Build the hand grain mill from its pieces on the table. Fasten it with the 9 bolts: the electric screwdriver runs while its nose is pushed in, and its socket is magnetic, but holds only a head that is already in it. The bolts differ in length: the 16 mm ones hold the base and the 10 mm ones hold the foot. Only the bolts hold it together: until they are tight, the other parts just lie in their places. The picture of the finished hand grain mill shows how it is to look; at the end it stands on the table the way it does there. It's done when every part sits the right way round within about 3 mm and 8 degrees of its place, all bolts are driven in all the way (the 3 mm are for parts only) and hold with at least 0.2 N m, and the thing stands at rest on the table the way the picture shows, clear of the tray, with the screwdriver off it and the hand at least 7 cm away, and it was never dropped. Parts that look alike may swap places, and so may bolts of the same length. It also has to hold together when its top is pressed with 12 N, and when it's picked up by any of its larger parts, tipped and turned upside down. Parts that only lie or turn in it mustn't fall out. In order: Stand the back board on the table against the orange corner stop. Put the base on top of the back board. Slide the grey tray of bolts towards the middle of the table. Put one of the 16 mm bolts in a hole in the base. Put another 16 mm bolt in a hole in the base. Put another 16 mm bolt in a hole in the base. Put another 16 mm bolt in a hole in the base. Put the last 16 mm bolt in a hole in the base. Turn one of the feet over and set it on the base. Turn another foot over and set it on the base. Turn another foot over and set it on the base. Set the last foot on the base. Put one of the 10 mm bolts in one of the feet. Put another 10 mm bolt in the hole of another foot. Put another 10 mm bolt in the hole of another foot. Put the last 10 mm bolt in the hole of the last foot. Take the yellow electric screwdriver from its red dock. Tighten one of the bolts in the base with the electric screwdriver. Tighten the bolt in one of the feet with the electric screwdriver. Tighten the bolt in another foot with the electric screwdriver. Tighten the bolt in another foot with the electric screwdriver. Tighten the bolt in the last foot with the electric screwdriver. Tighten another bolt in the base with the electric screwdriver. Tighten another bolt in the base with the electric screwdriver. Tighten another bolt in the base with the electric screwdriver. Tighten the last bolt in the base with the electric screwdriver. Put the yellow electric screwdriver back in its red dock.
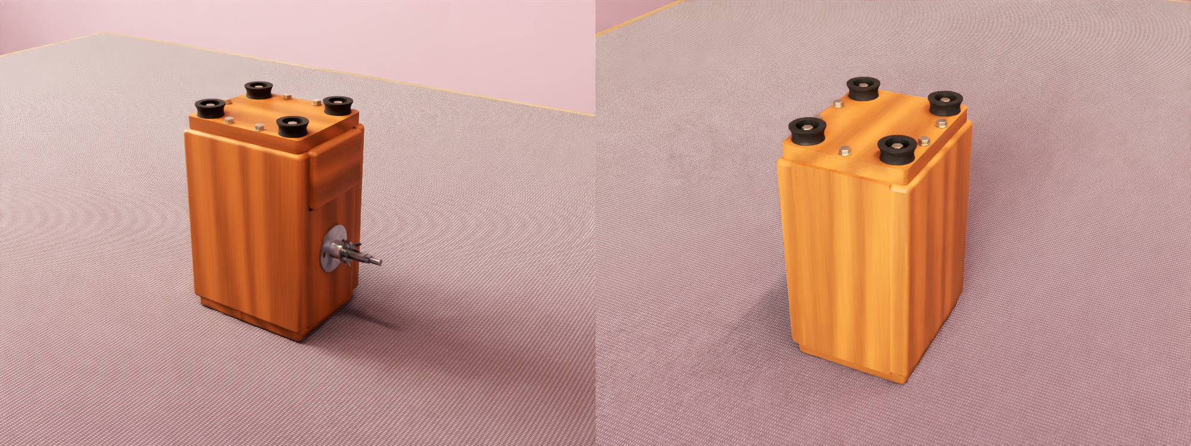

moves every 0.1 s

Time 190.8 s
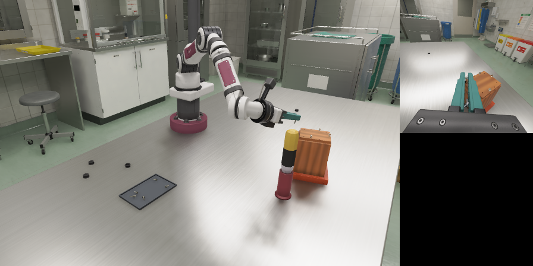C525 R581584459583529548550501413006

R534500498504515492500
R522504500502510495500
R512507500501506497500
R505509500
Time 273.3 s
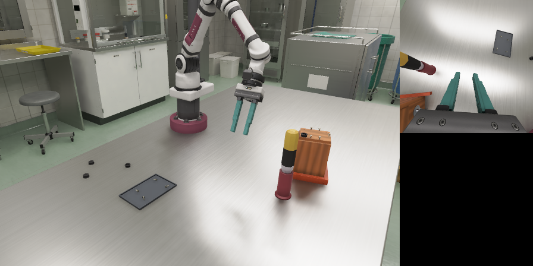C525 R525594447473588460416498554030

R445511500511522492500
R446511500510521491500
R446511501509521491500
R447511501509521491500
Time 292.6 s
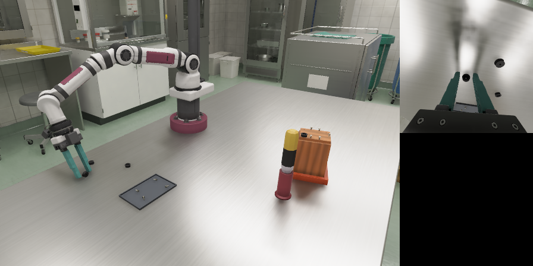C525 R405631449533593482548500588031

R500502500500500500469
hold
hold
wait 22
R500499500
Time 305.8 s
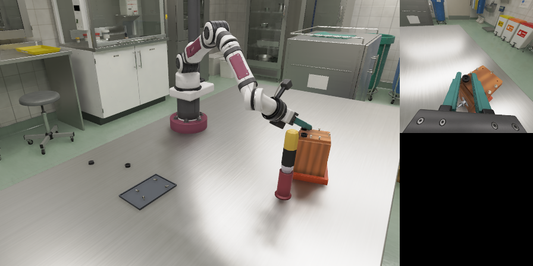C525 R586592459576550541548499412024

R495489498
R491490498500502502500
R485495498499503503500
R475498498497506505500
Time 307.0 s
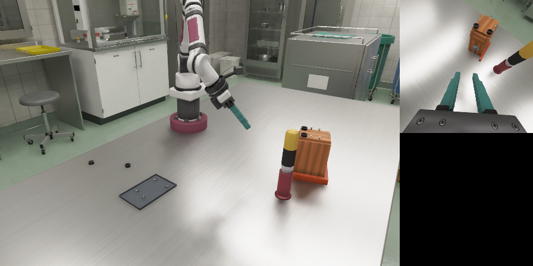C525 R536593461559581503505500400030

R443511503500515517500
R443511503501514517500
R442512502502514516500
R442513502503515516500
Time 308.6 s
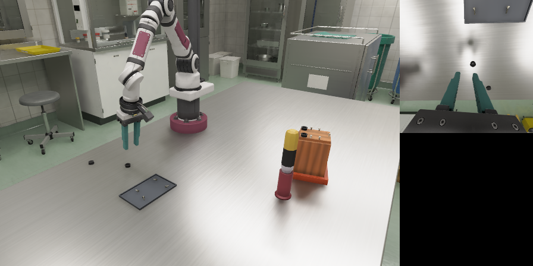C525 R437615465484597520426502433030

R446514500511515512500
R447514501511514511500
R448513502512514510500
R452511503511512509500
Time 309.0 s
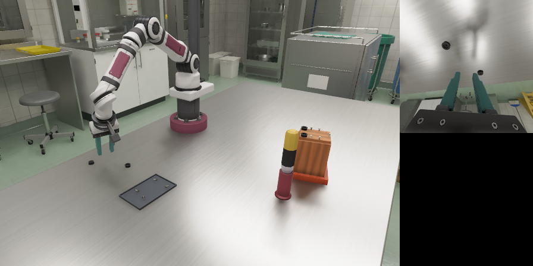C525 R415621467479589541413502451030

R458510503509510507500
R468511503507508506500
R480511502505505504500
R488510501
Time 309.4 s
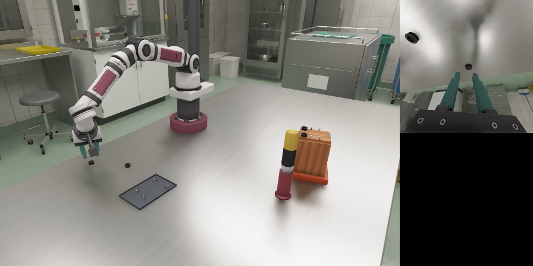C525 R403625468479583552408501460030

R494510500
R498509500500500501500
R500507499
R500505499
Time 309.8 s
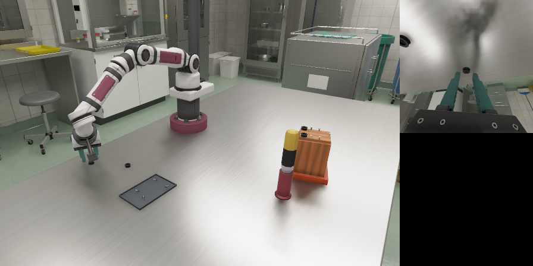C525 R402628468478583552408500460030

R500502500
hold
hold
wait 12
R501502500
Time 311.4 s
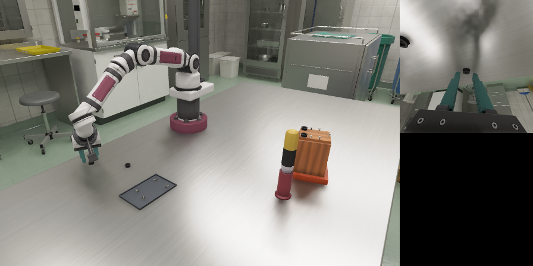C525 R402629468478583552408500460030

R501504500
R501505500
R500504500
R500503500
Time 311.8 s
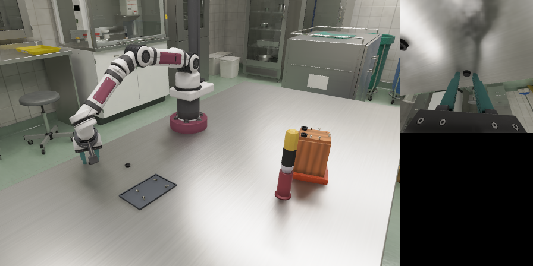C525 R403631468478583552408500460030

R500503500
hold
R500501500500500500484
hold
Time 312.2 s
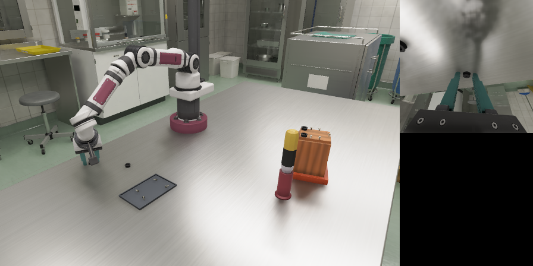C525 R403631468478583552408500460027

hold
hold
hold
R500500500500500500495
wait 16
R500498500
R500495500
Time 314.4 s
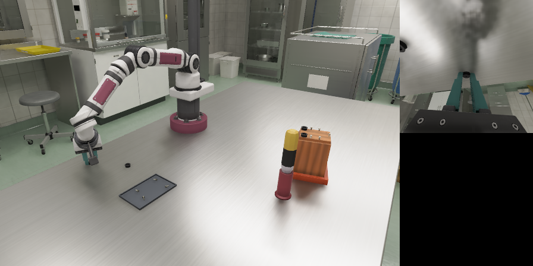C525 R403631468478583552408500460017

R499493500499500500500
R499493500498500499500
R500495500493500497500
R500498500488501494500
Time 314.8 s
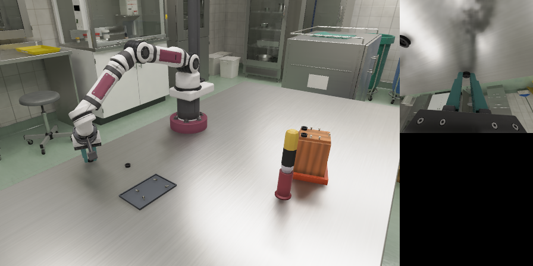C525 R402629468479586547408500460017

R500499500481502491500
R500499500475501489500
R501499500470501487500
R501499500468502486500
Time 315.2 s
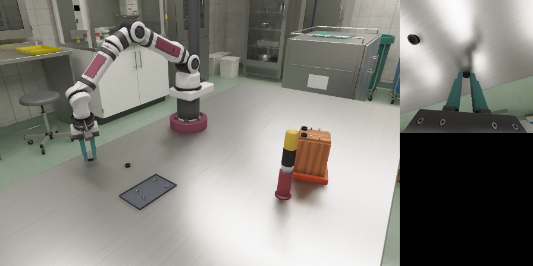C525 R403628468494599515408500461017

R500498500468502486500
R499498501468502487500
R499499501468502487500
R499499500468502487500
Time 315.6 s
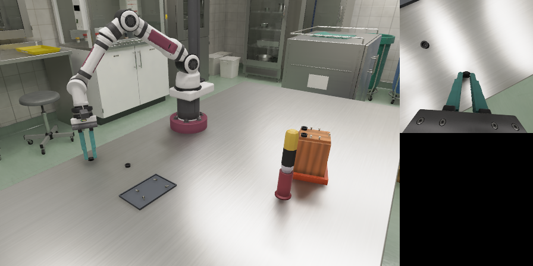C525 R403628468513594468407501464017

R499499499467501488500
R499499499467501489500
R499499498469502489500
R500499498472502490500
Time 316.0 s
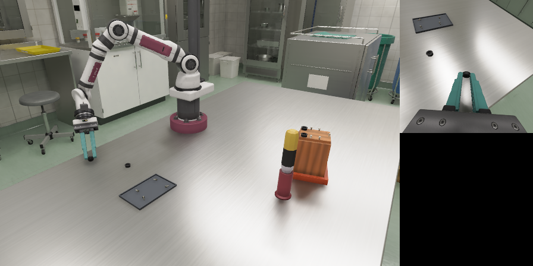C525 R403627468526566430406500466017

R500499500479501493500
R500500501486501496500
R500503500493501498500
R500504500497500499500
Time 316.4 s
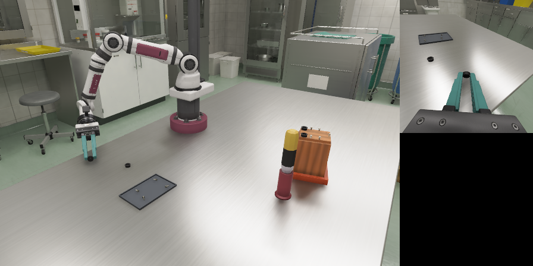C525 R402627468528547416405499468017

R500504500
R500503500
hold
R500501500
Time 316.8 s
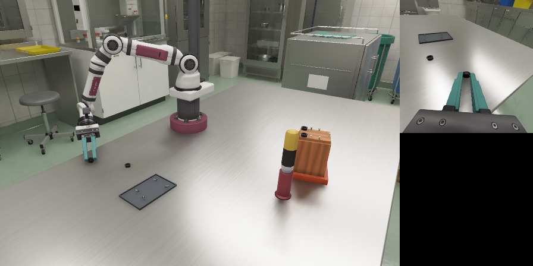C525 R402629468529546416406499467017

hold
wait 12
R500501500
R500502500
R500502500
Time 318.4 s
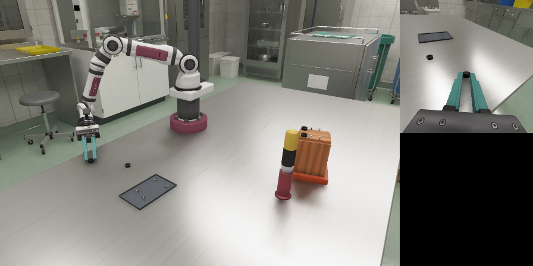C525 R402629468529546416406500467017

R500502500
hold
R500500500500500500514
R500500500500500500511
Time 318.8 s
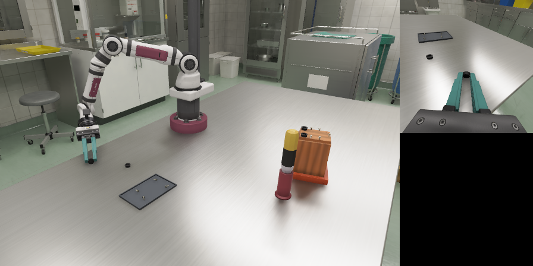C525 R402630468529546416406500467017

hold
hold
hold
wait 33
R500499500
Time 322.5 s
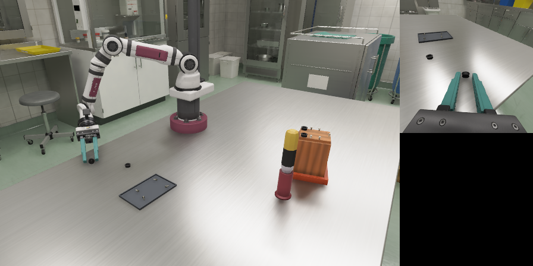C525 R402630468529546416406500467028

R500497500
R501496500501500500500
R501496500502500500500
R501497499505500502500
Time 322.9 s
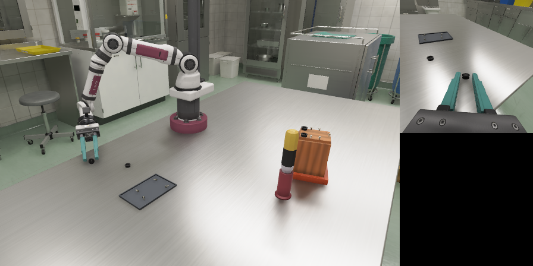C525 R403628468529548417405500467028

R501498499511500504500
R501499499518499506503
R501500499525499508500
R502501499529499510500
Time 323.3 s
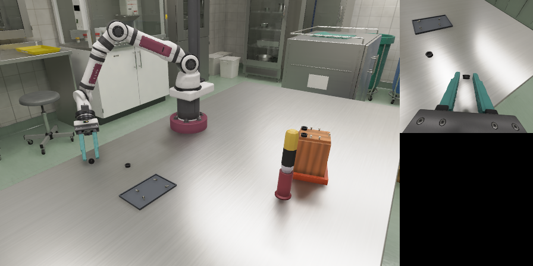C525 R403628467523573436406500466031

R502500499532499511500
R501500499533499511500
R500500498533499512500
R500499498533499513500
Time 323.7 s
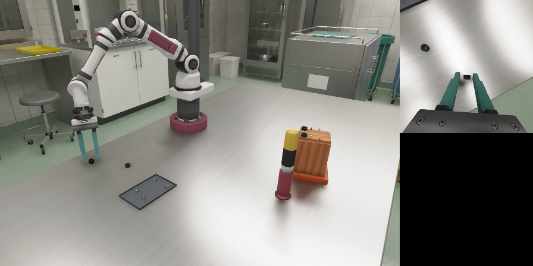C525 R404628467509597478406501465031

R500500499533499513500
R499501500532500512500
R499500501530500512500
R499500501525500510500
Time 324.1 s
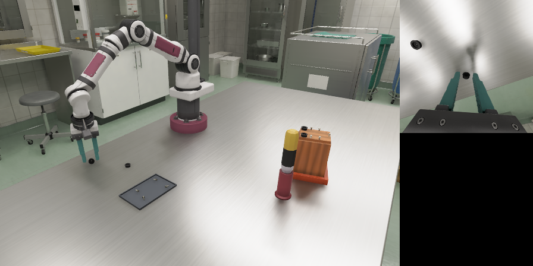C525 R403628466492597522407500464031

R500501501518500507500
R500503501511500504500
R500504501505500502500
R500504501
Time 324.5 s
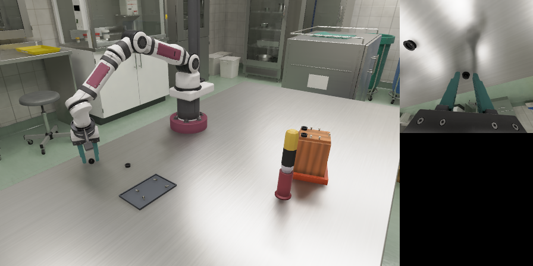C525 R403629467487593535407500465031

R501504500
hold
R500501500
hold
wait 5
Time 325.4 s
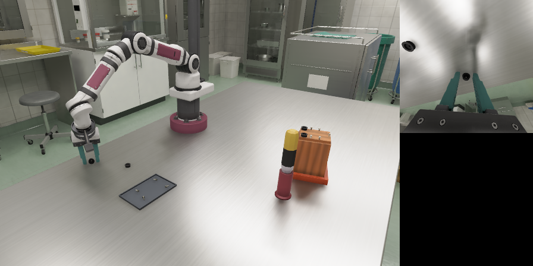C525 R403630467487593535406500465031

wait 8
R500501499
hold
R500503499
R500504500
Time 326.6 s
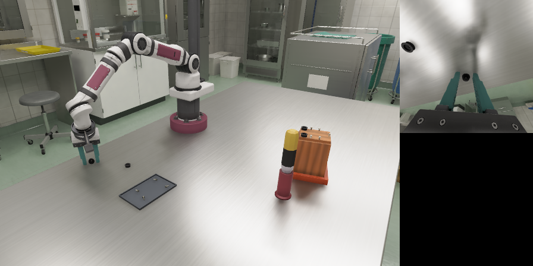C525 R403631467487593535406500465031

hold
R500501500500500500469
hold
hold
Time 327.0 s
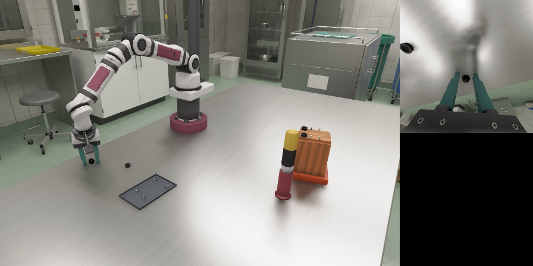C525 R403632467487593535406500465027

hold
hold
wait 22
R500498500
R500495500
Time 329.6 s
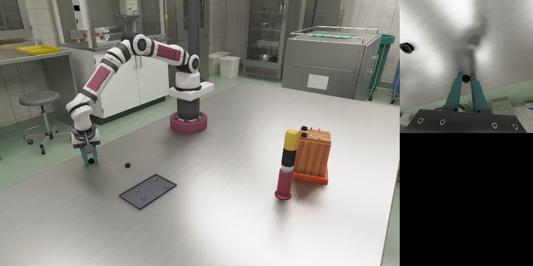C525 R403631467487593535406500465019

R501492500
R502491499
R509492498499499499500
R518492497497497499500
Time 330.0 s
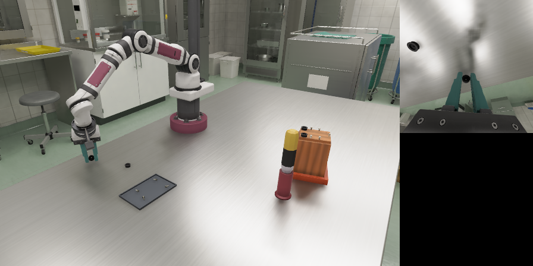C525 R405628466487593534407500464019

R529490494494495498500
R538488491492494496500
R546486490491493494500
R550485490491492493500
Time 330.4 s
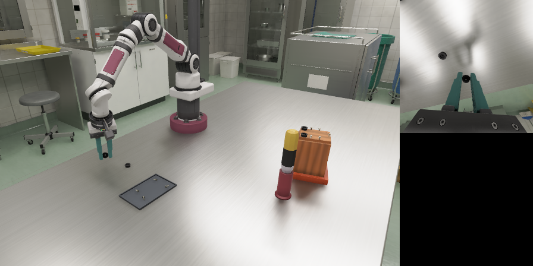C525 R421623462488597522411499455019

R553484491491491493500
R554483493490491493500
R555483493490492492500
R554484493491492491500
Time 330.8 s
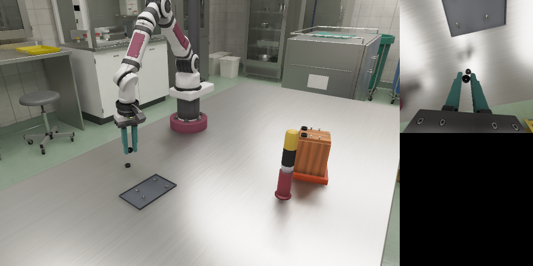C525 R444616459494600506417499444019

R554484492491491491500
R554484491491491491500
R555484491491491491500
R556483492491491490500
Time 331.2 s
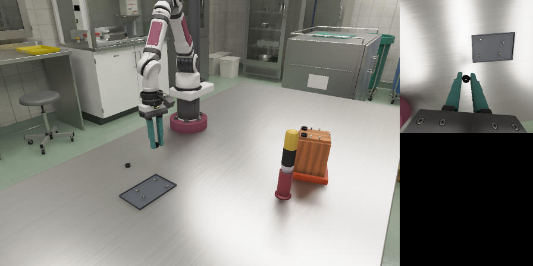C525 R467609455505600493425499433019

R556484492492491490500
R555485492492491490500
R556485492492491490500
R556484491493491489500
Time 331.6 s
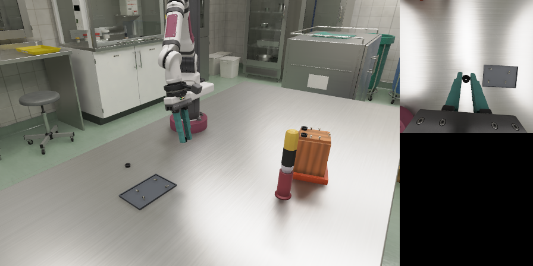C525 R492602451519597482435499424019

R556484491493491489500
R557485492493491489500
R556485493493490488500
R556484493493490488500
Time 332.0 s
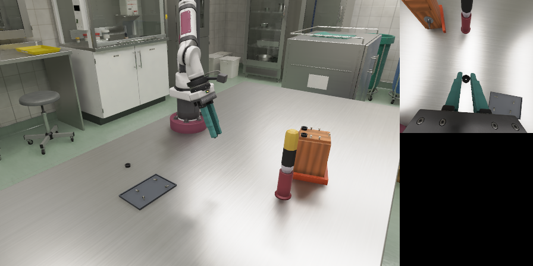C525 R516595448535591477445500416019

R555484492494491488500
R555485491494491488500
R555487491494490487500
R556487491494490487500
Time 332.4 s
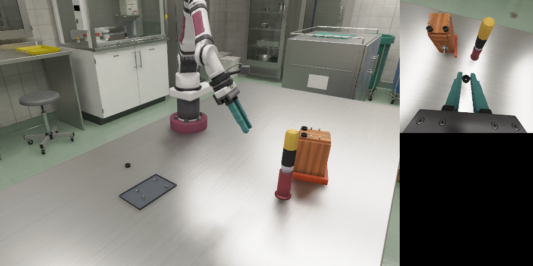C525 R539590445552582476457500410019

R557488490495490487500
R559490490495490487500
R558493492495491486500
R556495494496491486500
